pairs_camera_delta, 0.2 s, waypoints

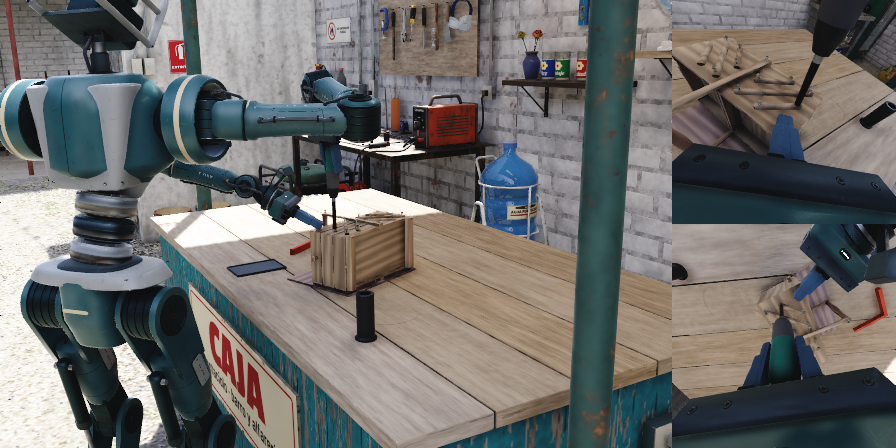R -7 -142 1736, 17 93 33, -57 -18 80, 32. L -47 0 1799, 88 47 -8, -22 25 -94, 0. Base. Camera 599, -3 -97 -24

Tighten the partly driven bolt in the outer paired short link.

R: position x=+1 y=+5 z=+1 rotation rx=-0.2 ry=+0.1 rz=-0.1 grip=-32 | L: position x=+1 y=+1 z=+1 rotation rx=+0.0 ry=+0.0 rz=+0.1 | base forward=+0 left=+0 turn_left=+0.0
